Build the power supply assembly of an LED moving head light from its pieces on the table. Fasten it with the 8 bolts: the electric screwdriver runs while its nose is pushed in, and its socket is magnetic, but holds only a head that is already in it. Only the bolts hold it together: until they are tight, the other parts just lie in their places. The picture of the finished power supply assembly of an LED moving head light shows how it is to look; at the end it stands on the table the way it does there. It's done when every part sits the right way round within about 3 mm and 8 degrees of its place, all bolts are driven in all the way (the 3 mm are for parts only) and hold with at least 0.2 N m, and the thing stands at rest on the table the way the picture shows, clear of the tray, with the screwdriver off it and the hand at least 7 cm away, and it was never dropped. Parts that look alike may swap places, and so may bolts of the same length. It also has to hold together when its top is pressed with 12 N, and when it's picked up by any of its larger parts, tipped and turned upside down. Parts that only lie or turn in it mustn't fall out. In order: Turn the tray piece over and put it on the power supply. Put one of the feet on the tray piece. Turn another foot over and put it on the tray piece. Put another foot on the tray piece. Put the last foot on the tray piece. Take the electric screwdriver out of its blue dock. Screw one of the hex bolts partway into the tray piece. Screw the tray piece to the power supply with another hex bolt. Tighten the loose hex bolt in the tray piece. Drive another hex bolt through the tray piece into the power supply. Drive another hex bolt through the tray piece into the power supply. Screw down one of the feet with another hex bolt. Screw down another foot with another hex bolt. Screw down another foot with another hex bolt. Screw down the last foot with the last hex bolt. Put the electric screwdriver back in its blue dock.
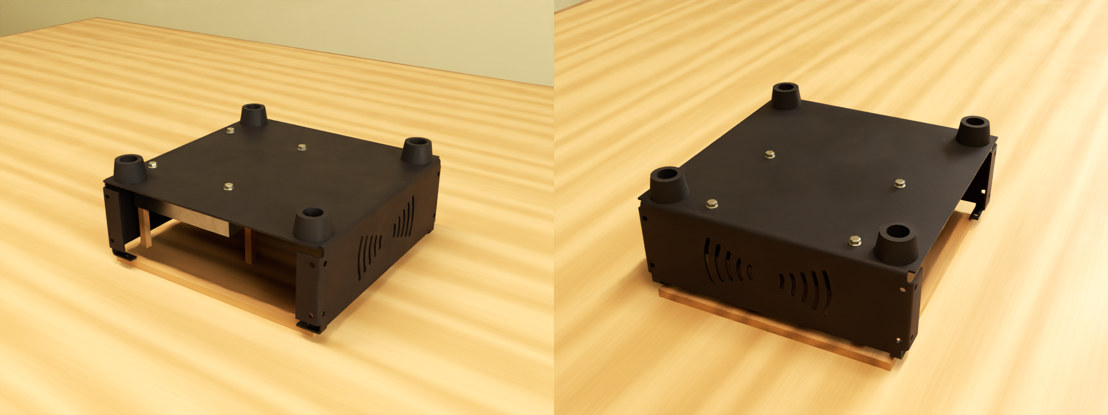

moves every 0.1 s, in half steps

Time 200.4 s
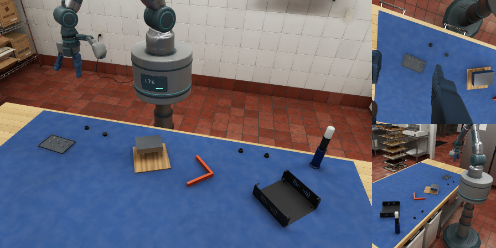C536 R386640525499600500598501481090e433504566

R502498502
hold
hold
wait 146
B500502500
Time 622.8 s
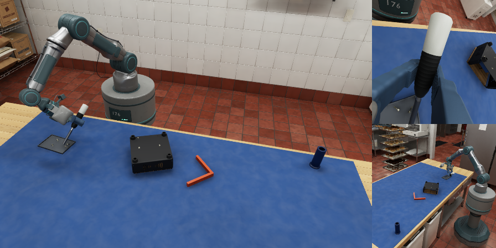C536 R384698513566571527564466431026e378595562

R464520539486448521500
R456518536488448519500
R452518533488446519500
R451514525488446517500
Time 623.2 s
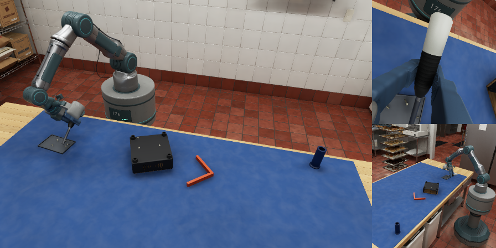C536 R374703521538583541592473470026e382592563

R448510519490446517500
R444508513492446515500
R443506504492444515500
R442502498494444516500
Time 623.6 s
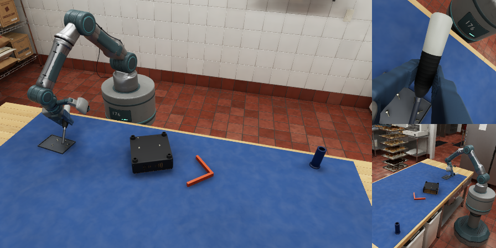C536 R362706524511589545598482512026e385590564

R444498492497444514500
R445496486497444514500
R448494481499444514500
R450490477501444514500
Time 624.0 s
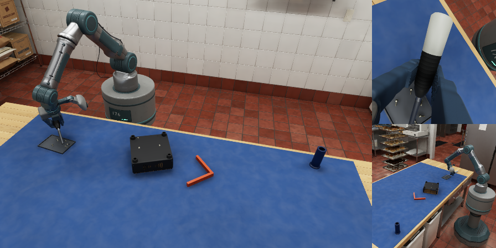C536 R350706521484589542586492551026e388590563

R451486469501444512500
R455484463503444512500
R460484460503446514500
R468484457505448515500
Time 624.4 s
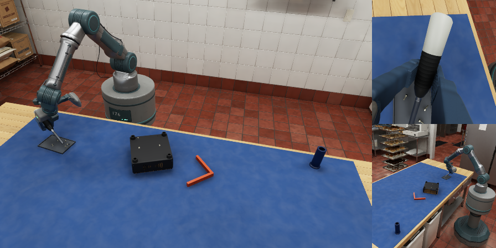C536 R340703513460586532558496581026e391589563

R476484459505454513500
R483496470503468508500
R492506483502482504500
R497506494502492502500
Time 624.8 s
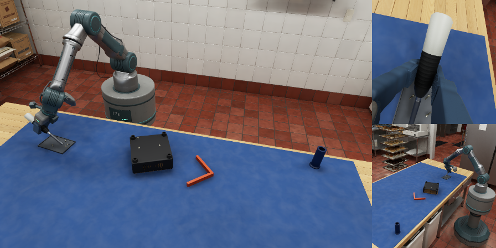C536 R336702507449582524537496593026e392590561

hold
hold
hold
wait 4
R502496500498500502500
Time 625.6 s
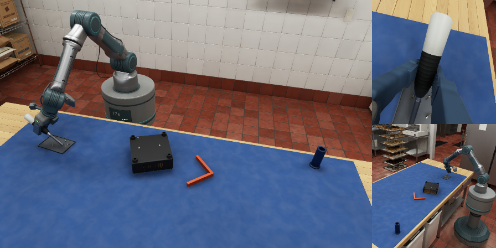C536 R336703506448582523535496594026e392590561

hold
hold
R502496502500498500500
R502498500500496500500
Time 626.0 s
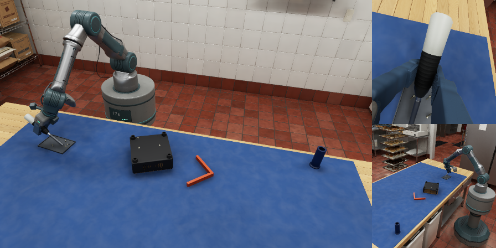C536 R336703506447582523535497594026e392590561

R500498496500494500500
R501498494500492500500
R501498494498492500500
R500498496498492500500
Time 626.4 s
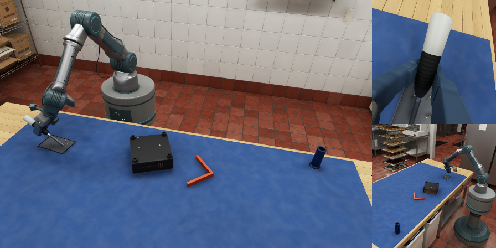C536 R336704505446582520530497595026e393590561

R500498498
R502500500
R502500500
R502500500
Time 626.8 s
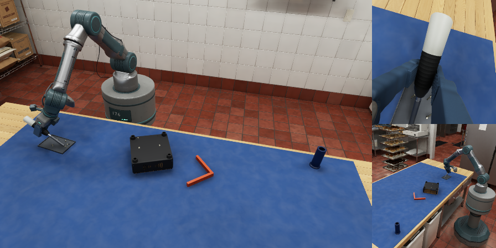C536 R336704504446582518528497596026e393590561

hold
R500500502
R500500502
R502500502
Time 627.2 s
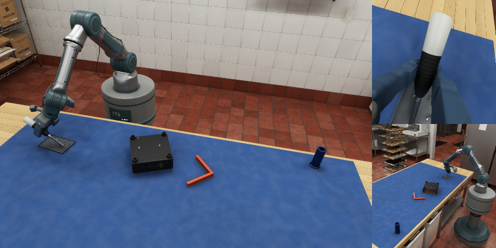C536 R336705504446582518528497596026e392590561

R502500502
R502496502
hold
hold
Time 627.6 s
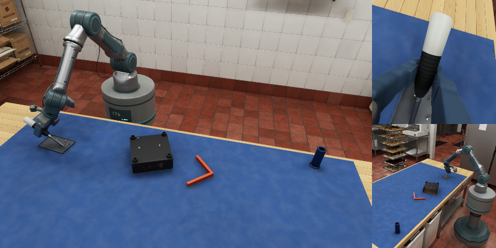C536 R336705504446582518528497596026e392590561

hold
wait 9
R504496500500500502500
R508496501
R510496503500502502500
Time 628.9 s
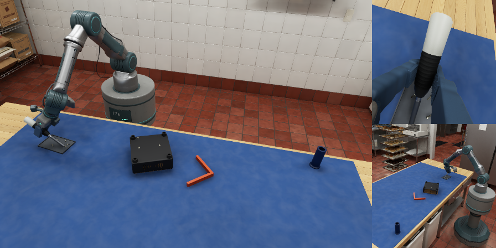C536 R336705504446582518528497596026e393590561

R510496501
R508496501
R508496499
R506498501
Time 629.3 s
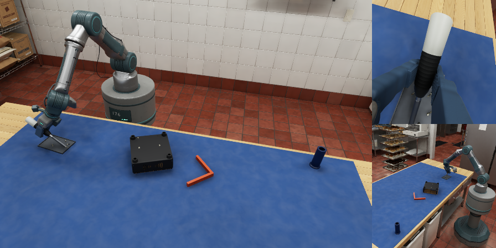C536 R338705504446582519529497596026e394590561

R506498499
R508500499
hold
R506498501
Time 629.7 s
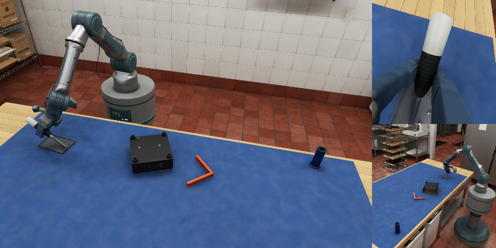C536 R338705504445582519529497596026e394590560

hold
hold
hold
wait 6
R504502500500500498500
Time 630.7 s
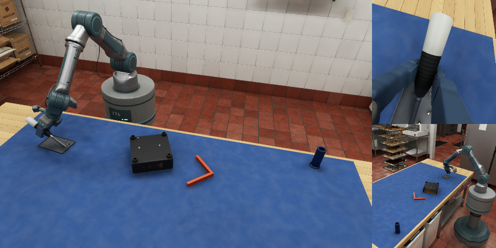C536 R338705504446582519529497596026e394590560

R502508502497500490500
R498516502496500483500
R498520502494500479500
R500520502494500479500
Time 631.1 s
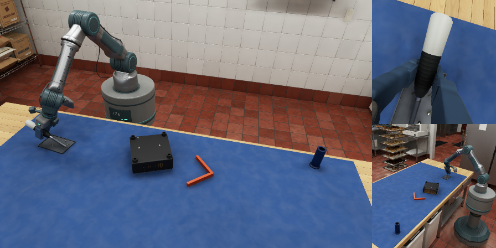C536 R337708504455588517529496596026e391590561

R500520502494500479500
R500520502494498479500
R502520502494500481500
R502514502495500485500
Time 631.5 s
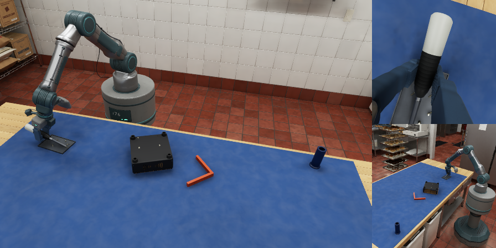C536 R336713504468594513528496596026e386591563

hold
R502498500
R494494503
R485492505
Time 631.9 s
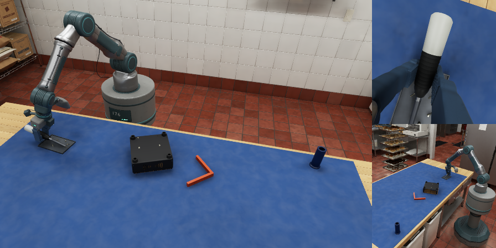C536 R335714505471595512528496596026e384591563

R479492508
R481492508
R489494505
hold
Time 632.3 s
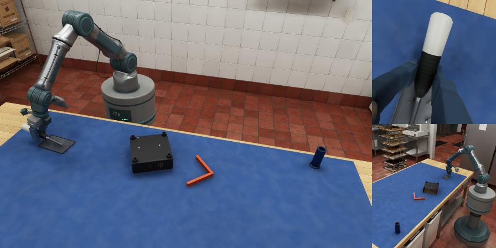C536 R332714506471595512528496596026e382591564

hold
hold
hold
hold
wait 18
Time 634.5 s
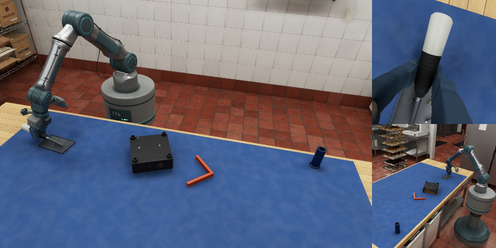C536 R332714506471595512528496596026e382591564

R500478502
R498454502
R498424502
R502402504
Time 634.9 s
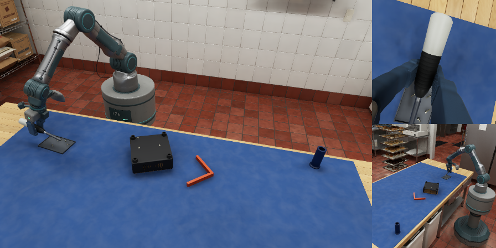C536 R331703506471595512528496596026e384588567

R519402514499508494500
R540418524497520488500
R567456537496534481500
R592496547496544476500
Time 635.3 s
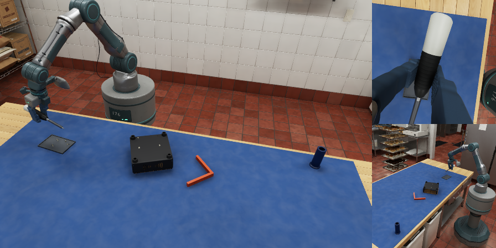C536 R341690512483598513544495590026e388580576

R605518551499548474500
R608518547501548472500
R610512541503548472500
R613508537507546473500
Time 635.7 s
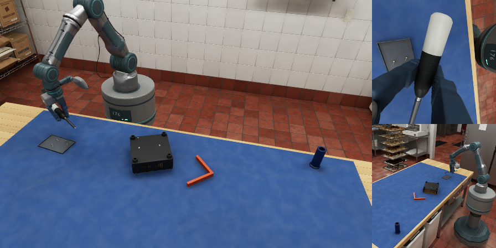C536 R364694521507599515571484569026e392576581

R615504534509546475500
R616500530511546475500
R616492528513544475500
R618488526515542473500
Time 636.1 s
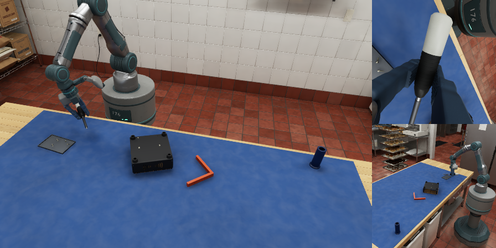C536 R385694526527595517584469545026e396574584

R619484520519544474500
R619478514521544476500
R618474508522542476500
R616470506523542474500
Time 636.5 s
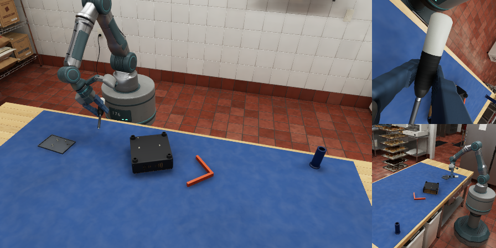C536 R413689529550585518585448507026e400572585

R615466499525542474500
R613462495529540475500
R613458491533540473500
R612454489535540471500
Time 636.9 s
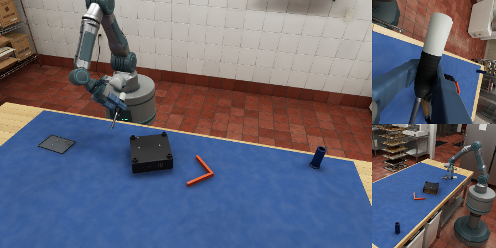C536 R438682527570570516571436470026e405572585

R606450483535540471500
R599448474537538474500
R592448467541536472500
R586450462543536472500
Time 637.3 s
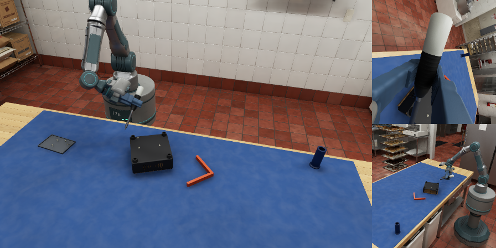C536 R456673521584553513549437440026e409573582

R577452457543534472500
R571454455543532472500
R563458452545530470500
R557464451545528470500
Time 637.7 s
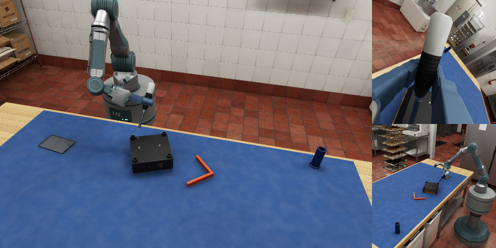C536 R473662510596529504517457411026e412577576

R551472449547526471500
R547478448547524471500
R541490452545522470500
R535504455541520472500
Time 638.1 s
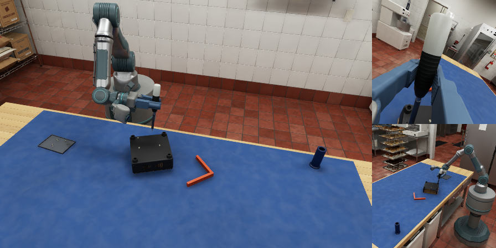C536 R483659499599508494495488401026e415582567

R523520468530514479500
R512532485517508490500
R502526496507504495500
R500510502502502498500
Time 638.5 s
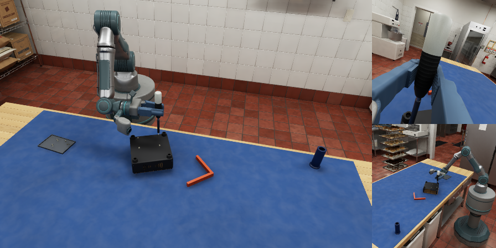C536 R485665495599501489489499401026e417588560

hold
hold
hold
hold
hold
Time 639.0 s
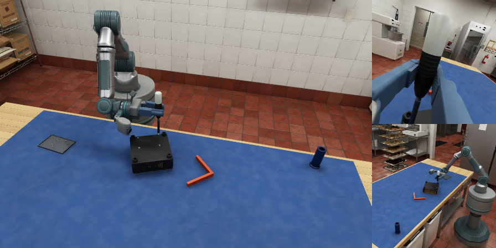C536 R486665496599502489489499401026e417588560

hold
hold
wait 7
R498498502
R496500502
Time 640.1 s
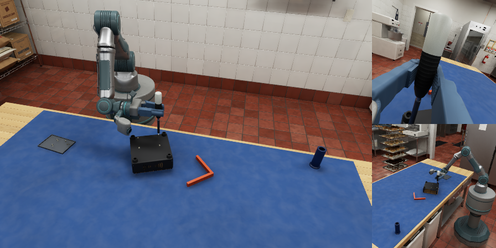C536 R485665496599502489489499401026e417588560

R494502503
R494502503
R496502504502500500500
R498502502
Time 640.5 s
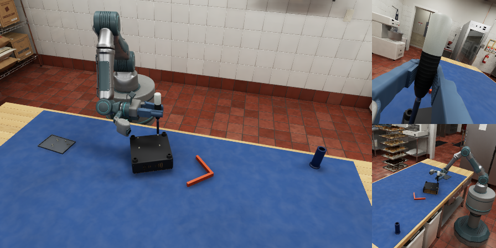C536 R485666496599502489489500401026e417589559

R498500502
R498498502
R498498504
hold
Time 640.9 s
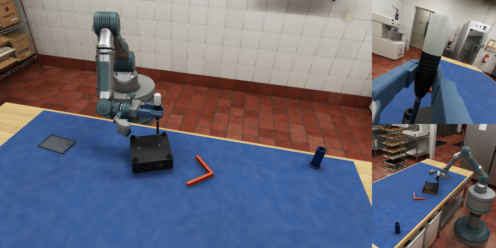C536 R485667496599502489489500401026e417589559

R500500502
R500500502
R498496502
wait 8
R500496502
R500498502
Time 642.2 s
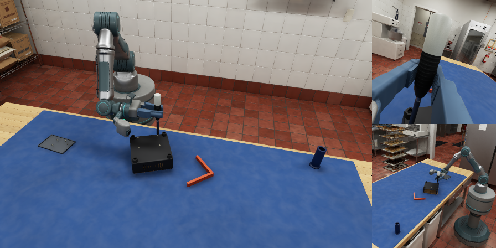C536 R485667496599502489489500401026e417589559

hold
R498496502
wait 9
R500494504
hold
R498494502
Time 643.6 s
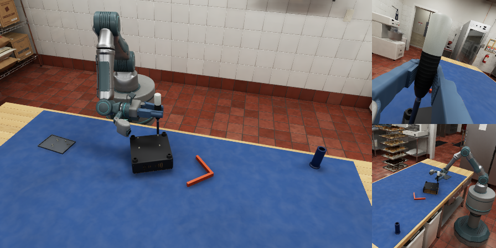C536 R485667496599502489489500401026e417589559

hold
R496498502
hold
R498500502
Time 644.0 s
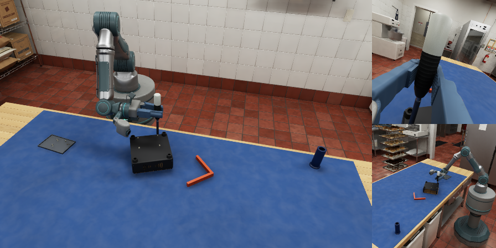C536 R484667495599502489489500401026e417589559

hold
R500498502
R500498504
hold
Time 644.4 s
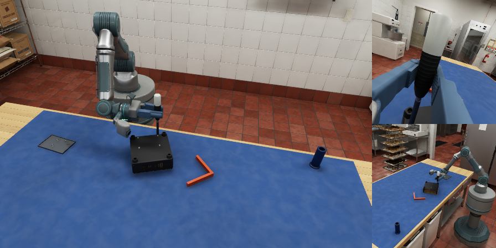C536 R485667495599502489489500401026e417590558

R500500502
hold
hold
R498498502
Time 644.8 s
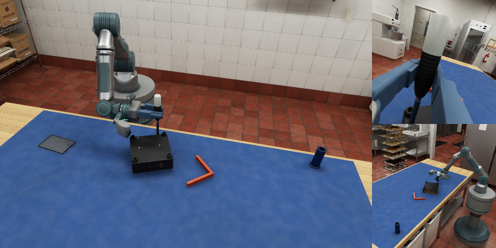C536 R485668495599502489489500401026e417590558

R498500502
hold
R500498502
R500498504
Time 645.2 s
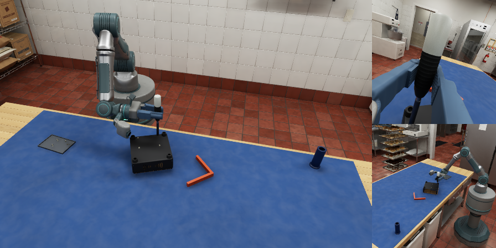C536 R485669495599502489489500401026e417590558

R500500502
hold
R498496502
hold
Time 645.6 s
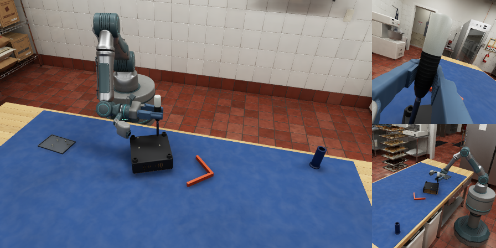C536 R484669495599502489489500401026e417590558

hold
R500496502
hold
hold
hold
